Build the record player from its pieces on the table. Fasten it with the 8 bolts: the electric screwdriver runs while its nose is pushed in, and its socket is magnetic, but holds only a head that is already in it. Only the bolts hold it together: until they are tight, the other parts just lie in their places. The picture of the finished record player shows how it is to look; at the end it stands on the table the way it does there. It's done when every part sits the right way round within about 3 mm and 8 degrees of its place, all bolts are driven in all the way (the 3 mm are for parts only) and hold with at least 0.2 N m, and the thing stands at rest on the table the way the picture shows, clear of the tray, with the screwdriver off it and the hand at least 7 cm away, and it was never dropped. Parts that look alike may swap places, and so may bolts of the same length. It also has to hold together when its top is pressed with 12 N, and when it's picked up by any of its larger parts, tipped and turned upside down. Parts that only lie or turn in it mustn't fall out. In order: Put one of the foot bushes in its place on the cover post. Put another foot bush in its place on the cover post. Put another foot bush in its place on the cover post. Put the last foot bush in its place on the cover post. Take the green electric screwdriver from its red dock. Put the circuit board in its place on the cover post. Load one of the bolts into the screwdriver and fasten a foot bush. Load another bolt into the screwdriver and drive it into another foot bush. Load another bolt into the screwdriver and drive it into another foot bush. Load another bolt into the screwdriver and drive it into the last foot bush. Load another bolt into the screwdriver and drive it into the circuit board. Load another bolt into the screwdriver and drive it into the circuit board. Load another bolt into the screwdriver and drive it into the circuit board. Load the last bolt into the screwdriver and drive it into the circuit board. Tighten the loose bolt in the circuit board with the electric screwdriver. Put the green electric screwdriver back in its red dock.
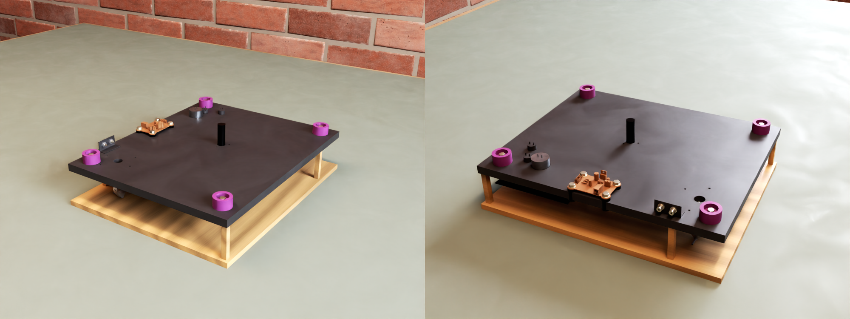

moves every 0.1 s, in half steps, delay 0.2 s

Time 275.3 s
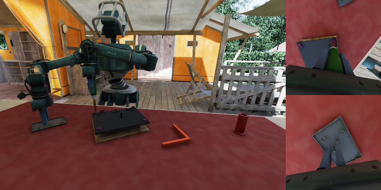C518 R374588403501600499469501595013e333525465 L435550414501600499494501600034e506512429

L500508500
hold
L500510500
L500510500
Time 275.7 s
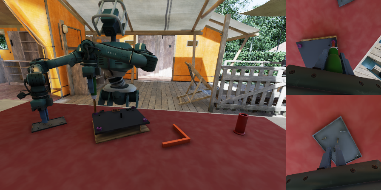C518 R374589403501600499469501595013e333525465 L435551414501600499494501600034e506513429

hold
hold
hold
L500510500
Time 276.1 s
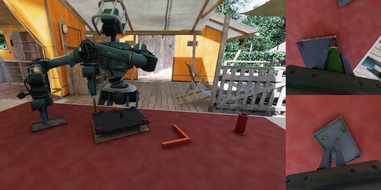C518 R374588403501600499469501595013e333525465 L435551414501600499494501600034e506513429

hold
hold
hold
L500510500
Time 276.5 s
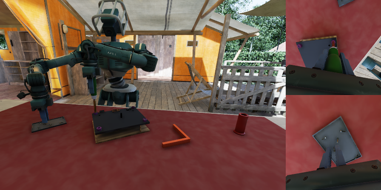C518 R374588403501600499469501595013e333525465 L435551414501600499494501600034e506513429

hold
hold
hold
L500510500
